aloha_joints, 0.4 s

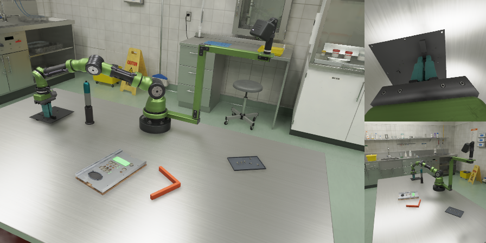R joints 56 64 -31 52 5 87 -17, 212 -529 30, 0 6 -100, 100 0 0, 8. Camera 1200 601 703, -84 -31 -44, -38 92 7
[0.972, 1.120, -0.541, 0.904, 0.079, 1.523, -0.290, 0.09]

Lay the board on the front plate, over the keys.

[0.924, 1.054, -0.554, 0.932, 0.046, 1.572, -0.275, 0.06]
